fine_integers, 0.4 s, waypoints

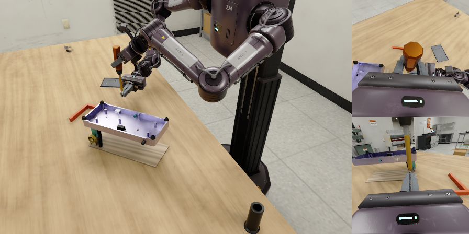R 536 -145 112, 70 71 -10, 71 -70 0, 2. L 550 -144 269, 55 -54 -64, -70 -71 0, 30. Base. Camera 757 924 782, -33 -73 -60, -91 41 0
53579,-14505,11173,-18590,-7749,-16721,171,54958,-14360,26858,23951,-9769,11235,2989,0,0,0

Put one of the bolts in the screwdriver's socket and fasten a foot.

53556,-14508,11172,-18593,-7751,-16719,0,54675,-14394,26659,23946,-9772,11242,1992,2,3,-2
